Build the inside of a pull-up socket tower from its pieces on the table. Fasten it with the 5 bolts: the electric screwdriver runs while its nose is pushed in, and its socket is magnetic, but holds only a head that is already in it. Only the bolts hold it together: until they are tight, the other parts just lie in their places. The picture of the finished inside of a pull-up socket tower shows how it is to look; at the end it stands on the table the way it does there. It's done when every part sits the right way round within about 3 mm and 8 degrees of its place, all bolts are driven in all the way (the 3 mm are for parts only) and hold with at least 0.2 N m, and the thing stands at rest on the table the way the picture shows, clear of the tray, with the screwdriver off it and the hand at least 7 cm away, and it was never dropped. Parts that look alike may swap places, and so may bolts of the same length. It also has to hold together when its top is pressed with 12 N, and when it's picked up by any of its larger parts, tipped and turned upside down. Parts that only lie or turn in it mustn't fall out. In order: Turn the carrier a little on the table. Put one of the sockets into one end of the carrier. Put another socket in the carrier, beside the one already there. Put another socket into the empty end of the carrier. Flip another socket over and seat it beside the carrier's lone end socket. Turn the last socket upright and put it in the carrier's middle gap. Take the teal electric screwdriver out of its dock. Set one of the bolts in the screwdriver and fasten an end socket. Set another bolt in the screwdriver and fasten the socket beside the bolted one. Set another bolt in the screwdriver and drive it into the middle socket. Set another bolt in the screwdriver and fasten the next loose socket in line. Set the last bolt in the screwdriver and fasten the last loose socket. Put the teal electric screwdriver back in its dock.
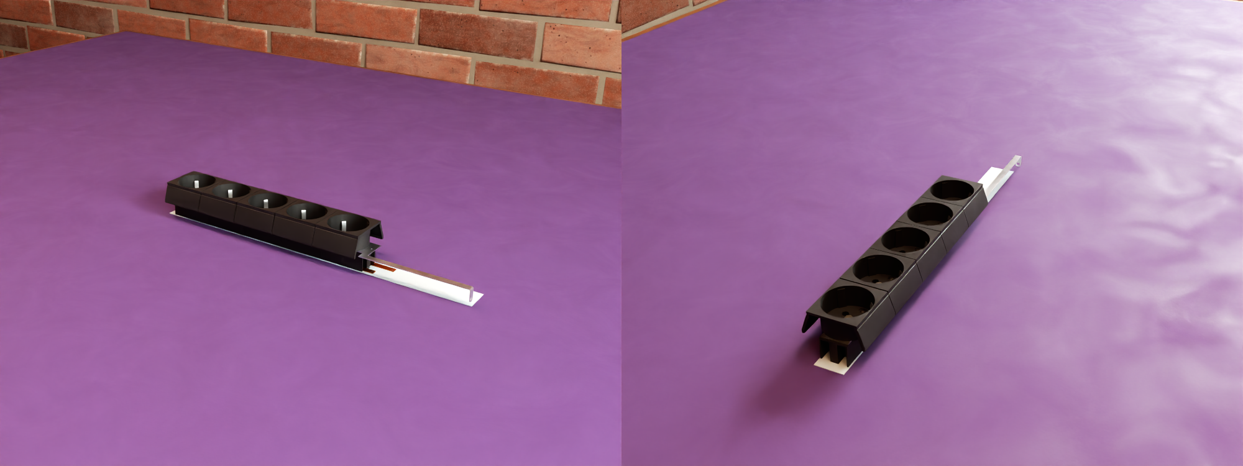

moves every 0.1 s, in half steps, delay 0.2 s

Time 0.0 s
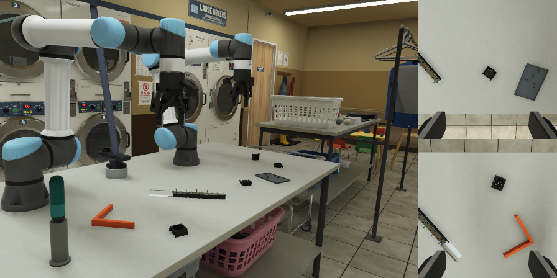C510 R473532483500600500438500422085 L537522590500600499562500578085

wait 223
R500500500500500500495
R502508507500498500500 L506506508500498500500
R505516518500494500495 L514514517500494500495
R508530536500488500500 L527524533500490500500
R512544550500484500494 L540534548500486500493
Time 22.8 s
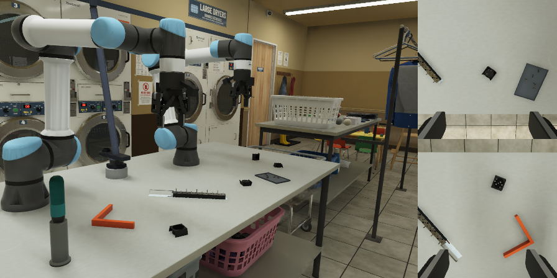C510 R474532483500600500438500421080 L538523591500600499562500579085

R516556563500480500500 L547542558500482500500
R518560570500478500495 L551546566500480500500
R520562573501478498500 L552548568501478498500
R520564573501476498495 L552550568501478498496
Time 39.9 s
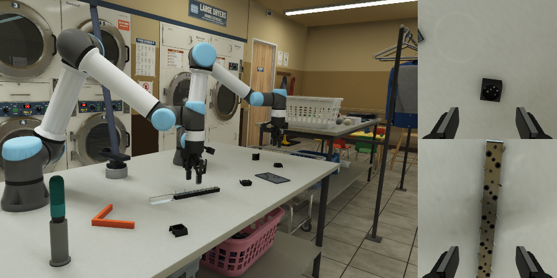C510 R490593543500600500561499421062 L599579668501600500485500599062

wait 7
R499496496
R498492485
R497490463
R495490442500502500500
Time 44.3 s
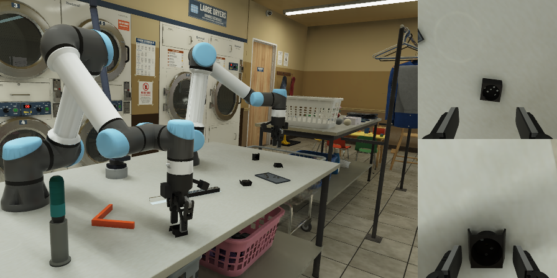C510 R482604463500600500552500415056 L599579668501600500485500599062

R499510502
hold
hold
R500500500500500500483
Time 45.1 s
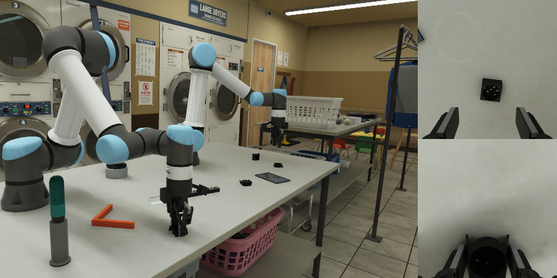C510 R482607464500600500552500415045 L599579668501600500485500599062

R500500500500500500492
hold
hold
hold
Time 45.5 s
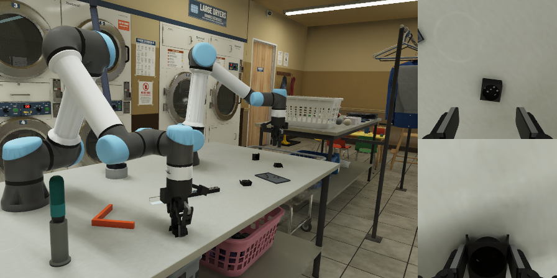C510 R482607464500600500552500415045 L599579668501600500485500599062

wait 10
R500496500
R500486500
R501470498
R501452498
R501444504500506500500
R500442515500518500500
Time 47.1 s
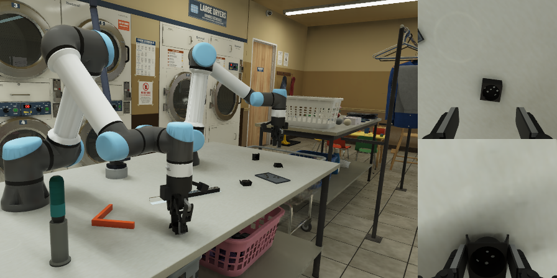C510 R482603463500600500552500415045 L599579668501600500485500599062

R498456529500536500500
R497472543500554500500
R498488556500568500500
R497496564502578501500
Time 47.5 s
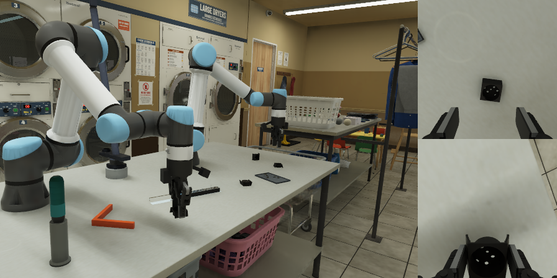C510 R482592467500600500539499408045 L599579668501600500485500599062

R496498568502586501500
R494500569500588500500
R495500570500586500500
R495500570502586501500
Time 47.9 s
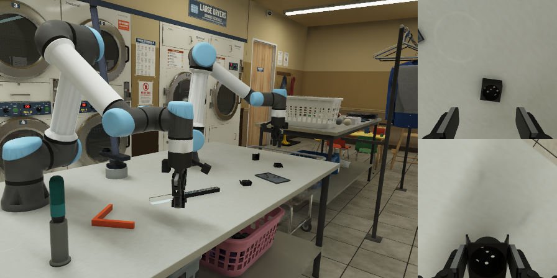C510 R481590480500600500483500401045 L599579668501600500485500599062

R495500570502586501500
R495500570500588500500
R496500568500586500500
R496500568500586500500
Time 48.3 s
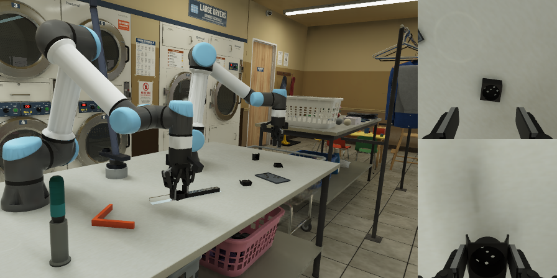C510 R480590495500600500426500432045 L599579668501600500485500599062

R495498570500588500500
R495498570501586498500
R495500570502586499500
R496500568502586501500
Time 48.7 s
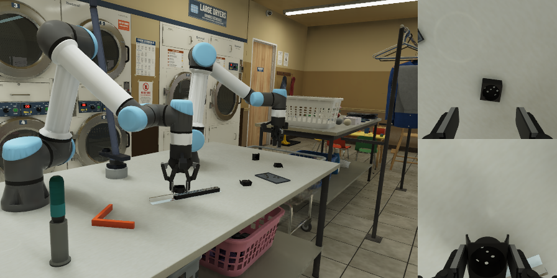C510 R479590510499600499400499491045 L599579668501600500485500599062

R495502565500584500500
R495504563500582500500
R496512555500570500500
R498518541500550500500
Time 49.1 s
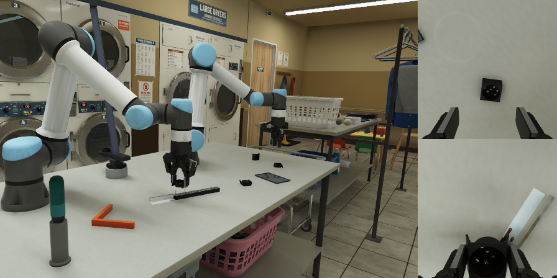C510 R477590525499600499415500553045 L599579668501600500485500599062

R498522527501532498500
R498520512502514499500
R499514504502504501500
hold
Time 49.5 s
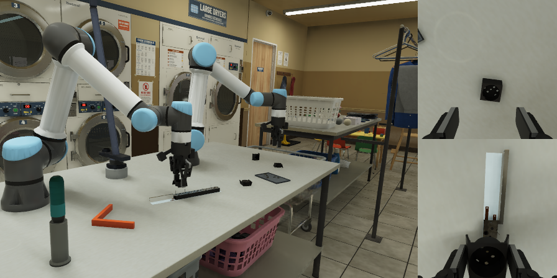C510 R477594535500600499443500582045 L599579668501600500485500599062

hold
hold
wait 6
R500504500
R500508500
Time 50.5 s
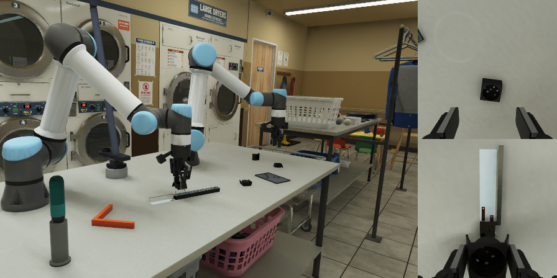C510 R477596535499600500444500583045 L599579668501600500485500599062

R500510500
R500510500
R500510500
R500510500
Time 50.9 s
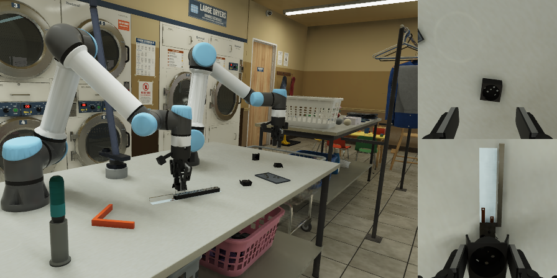C510 R477597535499600500444500583045 L599579668501600500485500599062

R500512500
R500512500
R500510500
R500510500
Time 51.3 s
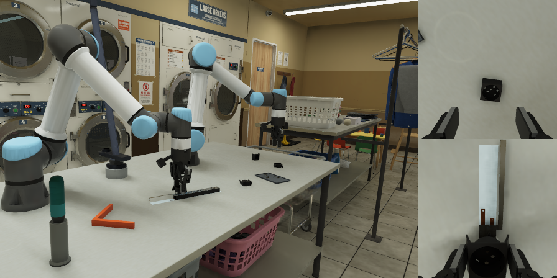C510 R477600535499600500444499583045 L599579668501600500485500599062

R500510500
R500508500
R500506500
R500506500
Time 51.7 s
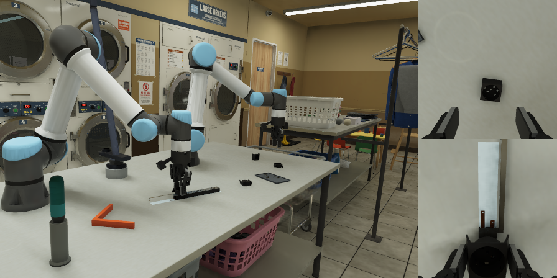C510 R477602535499600500444500583045 L599579668501600500485500599062

R500506500
R500500500
hold
hold
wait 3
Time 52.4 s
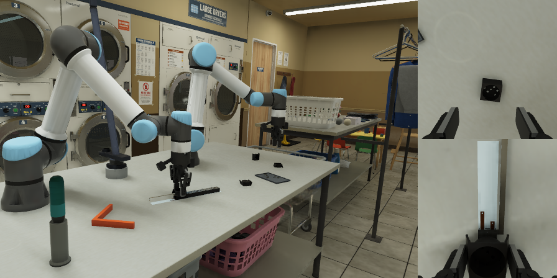C510 R477602535499600500444500583045 L599579668501600500485500599062

R500500500500500500515
R500500500500500500513
hold
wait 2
R500492500
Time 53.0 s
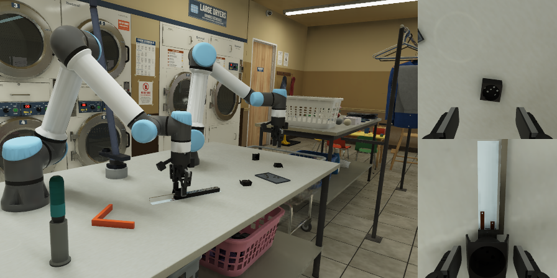C510 R477602535499600500444500583058 L599579668501600500485500599062

R500482500500500500504
R500464500
R500452500
R502452501
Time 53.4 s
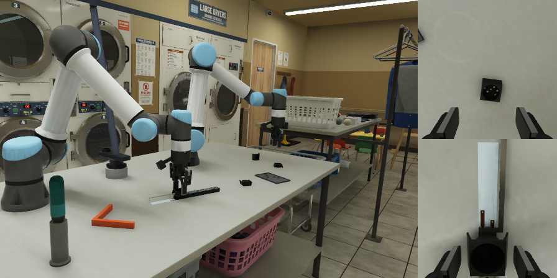C510 R477601535499600500444500583062 L599579668501600500485500599062

R500464500
R500480500
R500494500
hold
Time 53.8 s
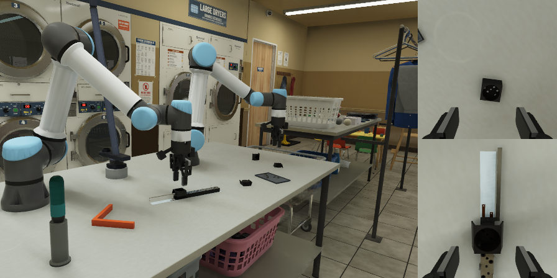C510 R477591535500600500444500583062 L599579668501600500485500599062

hold
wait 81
R500494500
R500484500
R501470498
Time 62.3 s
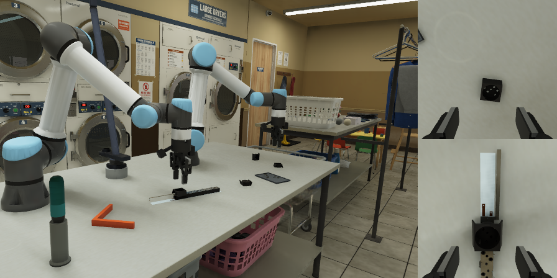C510 R477591535499600500444500583062 L599579668501600500485500599062

R501456496
R506452481500498500500
R510456459500496500500
R514470433500494500500
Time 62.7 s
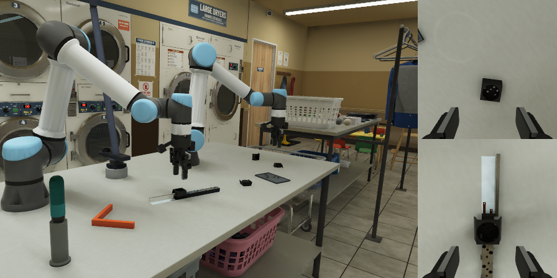C510 R477584535499600500444500583062 L599579668501600500485500599062

R521484410500492500500
R523494396499492502500
R522498394499492502500
R519500391500490500500
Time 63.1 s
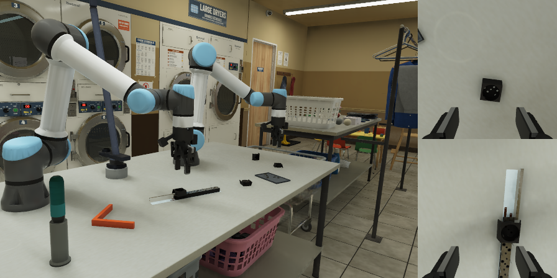C510 R480577521500600500441500580062 L599579668501600500485500599062

R514502393500490500500
R511500395498490499500
R507500395498490499500
R501500400500492500500
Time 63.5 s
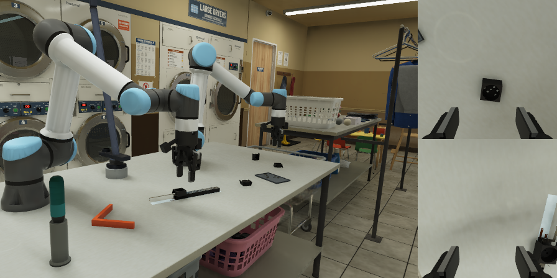C510 R484577498499600501435499576062 L599579668501600500485500599062

R496502403500492500500
R494502404498490499500
R490500409498490499500
R483500411498490499500
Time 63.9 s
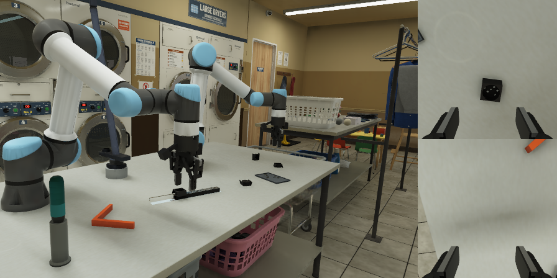C510 R485577475499600501430499571062 L599579668501600500485500599062

R479500412498490499500
R476500413500490500500
R473500418500492500500
R466500421498492501500
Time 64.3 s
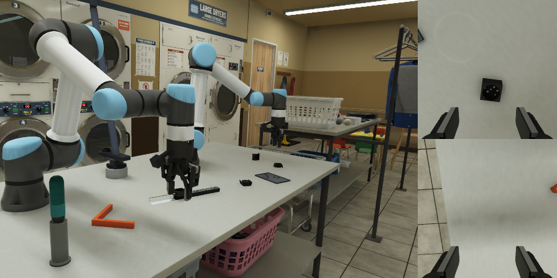C510 R482577455500600500425500566062 L599579668501600500485500599062

R461500421498490501500
R459502423500490500500
R456502426500490500500
R450500430498490499500
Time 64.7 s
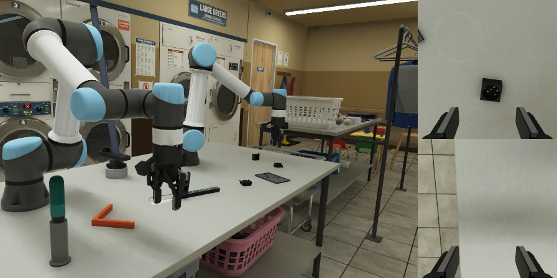C510 R475577438499600500420499560062 L599579668501600500485500599062

R446498431498492499500
R441498434499492502500
R438500435499490502500
R433500438500490500500
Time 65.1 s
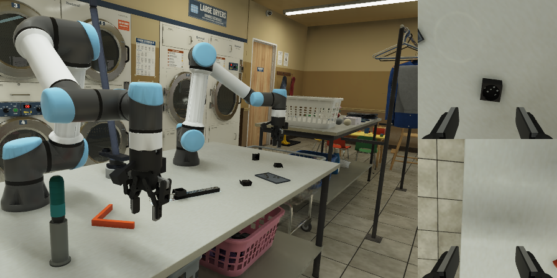C510 R464577422500600500416500554062 L599579668501600500485501599062

R428500442500490500500
R423498443498490499500
R421500444499492502500
R418500448499492502500
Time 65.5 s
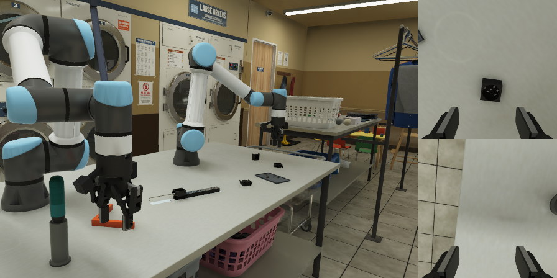C510 R449577408500600501412500548062 L599579668501600500485501599062

R413500450499490502500
R408498451500490500500
R401500453500490500500
R398500456498490501500
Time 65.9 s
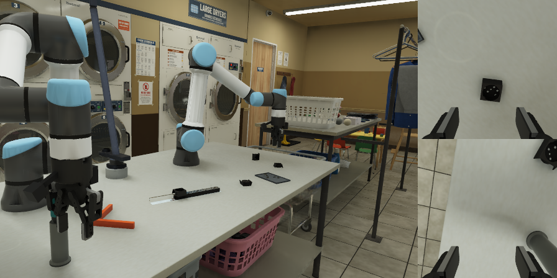C510 R431577396500600500409500541062 L599579668501600500485501599062

R395500460498490501500
R400500463499492502500
R411504471501494502500
R435506480499496502500
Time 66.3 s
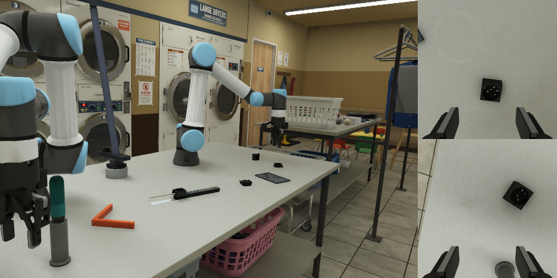C510 R409577386500600500406500534062 L599579668501600500485501599062

R460506486499496502500
R481504492
hold
hold
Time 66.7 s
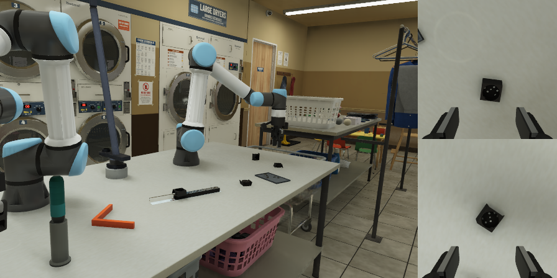C510 R395578381500600500405500530062 L599579668501600500485500599062

R500500500
hold
hold
hold
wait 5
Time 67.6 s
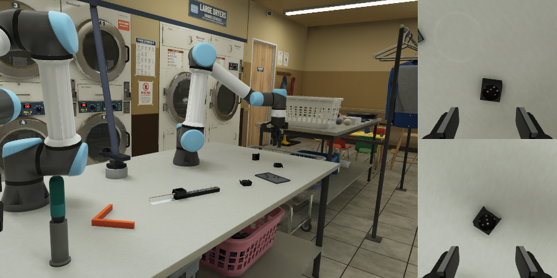C510 R394578381499600500405499530062 L599579668501600500485500599062

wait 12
R500504500500506500500
R500512500500516500500
R500524500500532500500
R500534500500548500500
R500544500500558500500
R500550500498560499500
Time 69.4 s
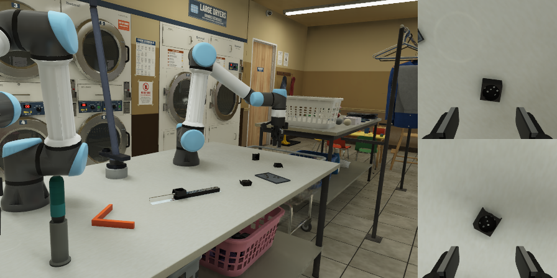C510 R394581381499600500409499542062 L599579668501600500485500599062

R499552502498548499500
R499546502500530500500
R500536500500516500500
R500524500
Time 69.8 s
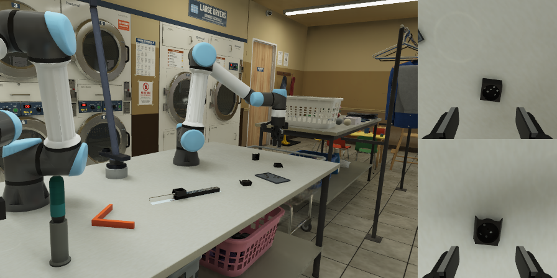C510 R394591381499600500434500575062 L599579668501600500485500599062

R500512500
hold
R500500500
hold
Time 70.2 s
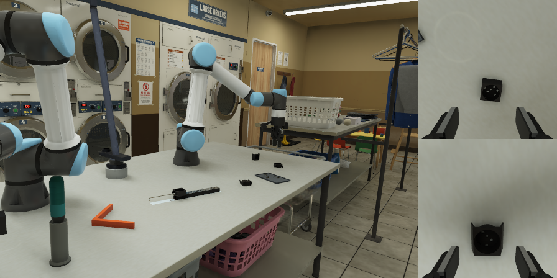C510 R394597381499600500439499579062 L599579668501600500485500599062

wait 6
R500506500
R500512500500500500496
R499524502
R499534502500500500495
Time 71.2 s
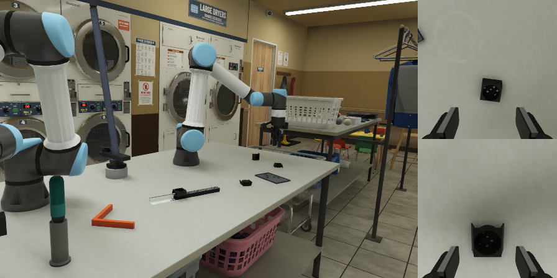C510 R394598381499600500439500579062 L599579668501600500485500599062

R500536500
R500528500
R500518500
R500512500
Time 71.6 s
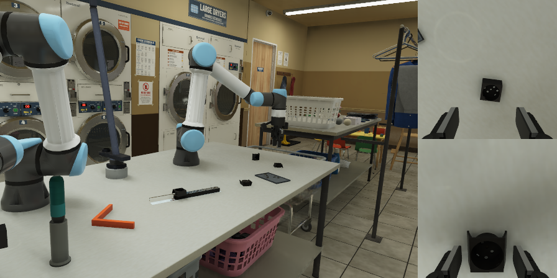C510 R394605381499600500439499579057 L599579668501600500485500599062

hold
hold
R500500500500500500482
hold
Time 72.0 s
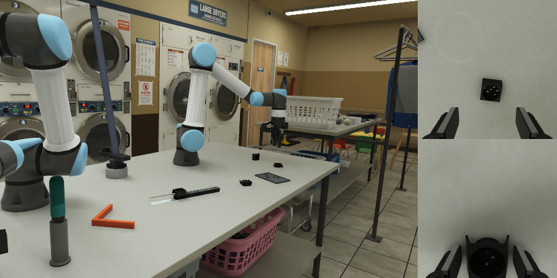C510 R394607381499600500439499579057 L599579668501600500485500599062

hold
hold
hold
R500500500500500500492
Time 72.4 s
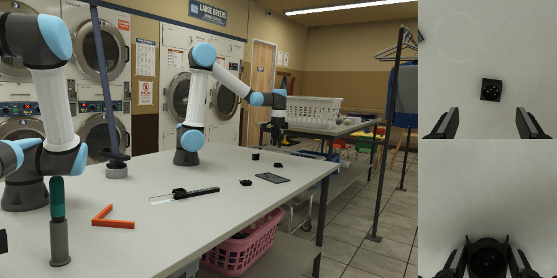C510 R394607381499600500439500579045 L599579668501600500485500599062

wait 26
R500498500
R500490500
R500480500
R500460500
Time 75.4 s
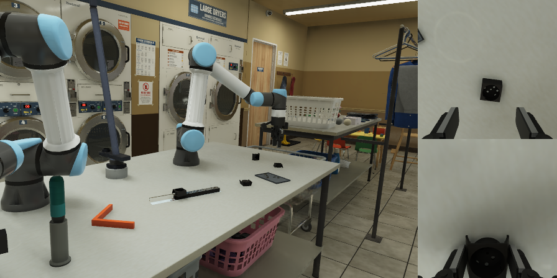C510 R394607381499600500439499579045 L599579668501600500485500599062

R504446501
R518442503
R534450511
R563466519
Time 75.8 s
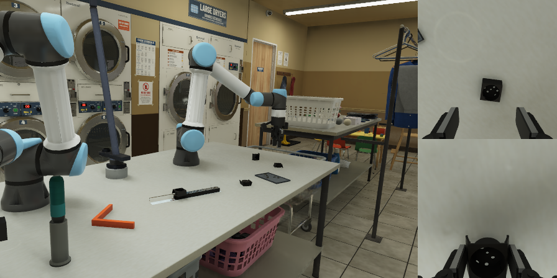C510 R394599381500600500439500579045 L599579668501600500485500599062

R588480527
R600492535500502500500
R607498541
R604500544
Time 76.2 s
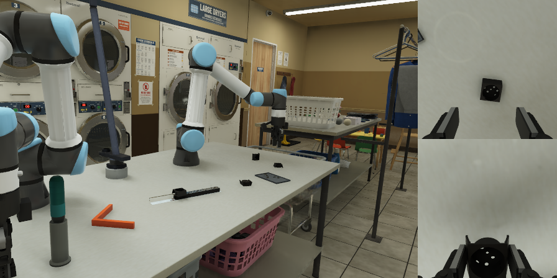C510 R407591385499600500439499579045 L599579668501600500485500599062

R599500547
R596502550
R595502552501502498500
R589500552
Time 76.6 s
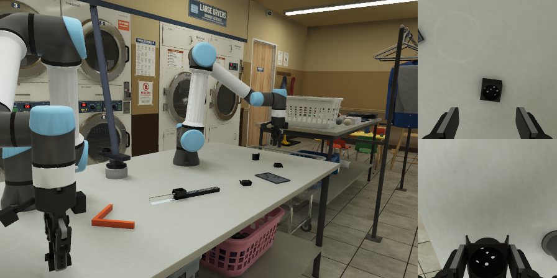C510 R429590395499600500440499580045 L599579668501600500485500599062

R586500555
R581500558
R576500561502502499500
R571498561
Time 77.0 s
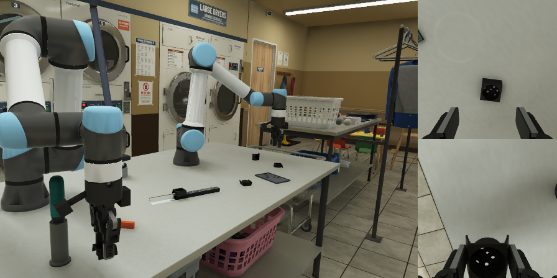C510 R449591407499600500441500580045 L599579668501600500485500599062

R568500565
R563502567
R559502568
R555500573501502498500
